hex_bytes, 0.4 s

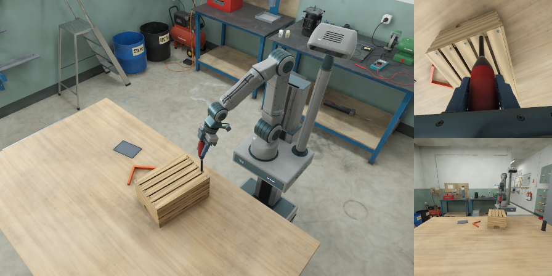R -7 1042 1027, -31 94 -14, 40 0 -92, 37. Base. Camera 1351, 1 68 73, 100 -2 0

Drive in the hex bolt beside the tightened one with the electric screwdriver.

800800800800800800C24800800800
